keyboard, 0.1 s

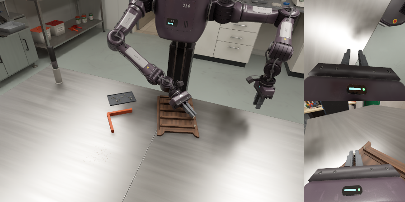R 233 686 810, 63 40 -67, -73 -1 -69, 6. L 558 642 850, 0 100 -1, 3 1 100, 24. Base. Camera 1490, 3 60 80, 100 -4 0

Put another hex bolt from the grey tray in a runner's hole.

R> r1 x6
